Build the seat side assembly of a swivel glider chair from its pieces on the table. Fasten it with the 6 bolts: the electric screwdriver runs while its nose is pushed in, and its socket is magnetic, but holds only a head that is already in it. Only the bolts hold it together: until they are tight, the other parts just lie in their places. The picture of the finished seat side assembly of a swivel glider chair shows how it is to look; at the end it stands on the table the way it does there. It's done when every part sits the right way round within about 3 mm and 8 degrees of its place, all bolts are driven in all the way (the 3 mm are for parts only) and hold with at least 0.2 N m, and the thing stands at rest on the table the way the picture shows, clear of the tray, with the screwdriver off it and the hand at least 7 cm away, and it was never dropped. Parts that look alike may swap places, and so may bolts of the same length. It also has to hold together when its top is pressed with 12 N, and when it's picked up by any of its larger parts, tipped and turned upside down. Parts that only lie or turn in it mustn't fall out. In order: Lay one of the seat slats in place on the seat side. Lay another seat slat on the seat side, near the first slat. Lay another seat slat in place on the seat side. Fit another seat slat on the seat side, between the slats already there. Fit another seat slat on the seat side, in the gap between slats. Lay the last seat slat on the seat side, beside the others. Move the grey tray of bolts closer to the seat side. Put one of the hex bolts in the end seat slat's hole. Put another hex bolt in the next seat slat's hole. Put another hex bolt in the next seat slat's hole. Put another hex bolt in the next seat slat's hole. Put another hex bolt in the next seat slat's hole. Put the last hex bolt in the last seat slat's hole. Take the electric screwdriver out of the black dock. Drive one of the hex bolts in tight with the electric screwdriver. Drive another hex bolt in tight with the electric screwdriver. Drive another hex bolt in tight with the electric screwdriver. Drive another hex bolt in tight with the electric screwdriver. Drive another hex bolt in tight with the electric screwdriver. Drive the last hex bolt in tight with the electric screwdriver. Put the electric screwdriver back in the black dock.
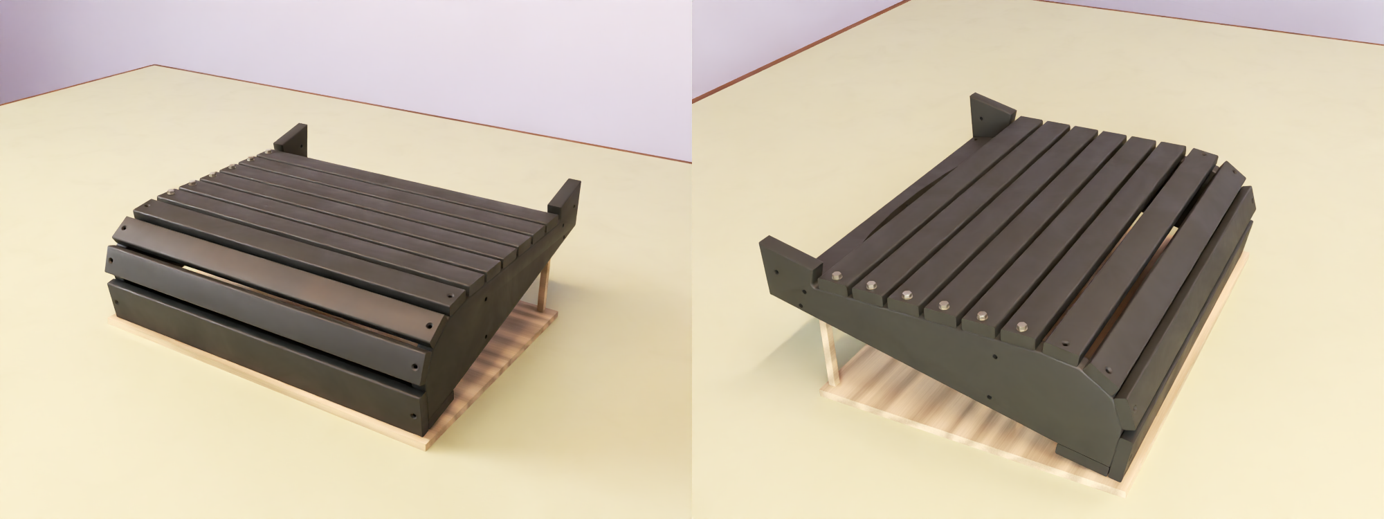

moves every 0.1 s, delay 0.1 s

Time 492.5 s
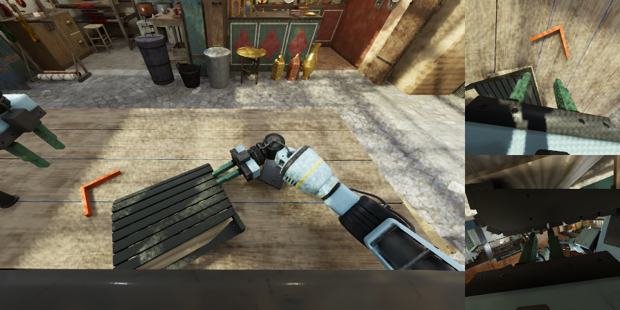C550 R489605313413518454547500412021e584596278 L393573309500600500494500600046e360530240 E500550

hold
hold
hold
hold
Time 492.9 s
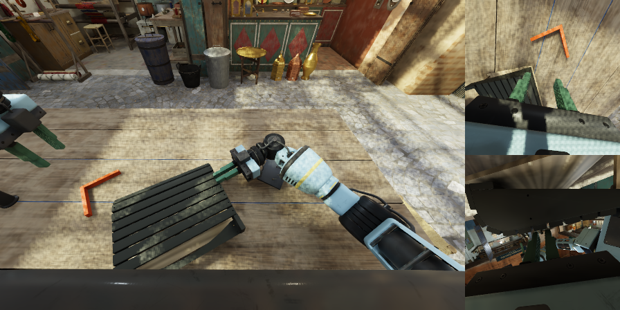C550 R489605313413518454547500412011e584596278 L393573309500600500494500600046e360530240 E500550

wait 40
R501499500
R503497501
R508493504500501497500
R513490507500501493517
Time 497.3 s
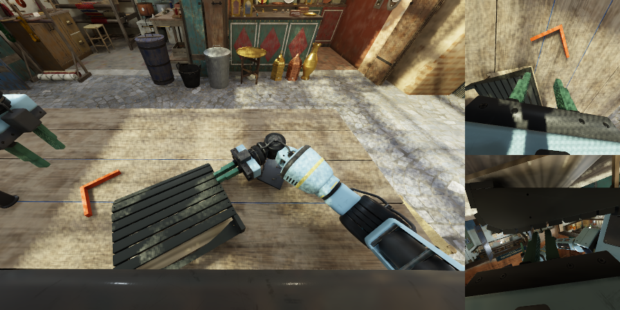C550 R489605314413519454547500412011e585596278 L393573309500600500494500600046e360530240 E500550

R520489510499502486500
R527492513498503478500
R534498517498506472500
R539506519499508469500
